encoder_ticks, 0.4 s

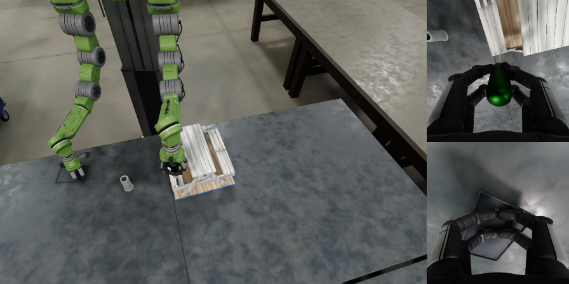R joints 11 0 35 50 147 100 107, 510 -292 758, 3 -4 -100, 86 52 0, 0, tips 18 -8 128, 18 7 128, -18 7 128, -18 -7 128. L joints 6 34 32 47 61 -145 -37, 645 248 1016, 3 -4 -100, 0 100 -4, 7, tips 23 10 142, 18 -13 143, -18 -5 141, -18 11 142. Torso joints 769. Base. Camera 1208 405 1909, -62 1 -78, 0 100 0
2176,2051,2445,2620,3720,3188,3265,0,18,-8,128,18,7,128,-18,7,128,-18,-7,128,2118,2437,2414,2580,2738,396,1625,7,23,10,142,18,-13,143,-18,-5,141,-18,11,142,769,0,0,2048

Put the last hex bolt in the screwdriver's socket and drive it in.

2175,2054,2439,2616,3723,3179,3271,4,18,-10,131,18,10,131,-18,10,130,-18,-9,130,2118,2440,2413,2577,2737,396,1625,0,18,-4,134,18,15,128,-18,13,129,-18,-15,127,769,0,0,2048
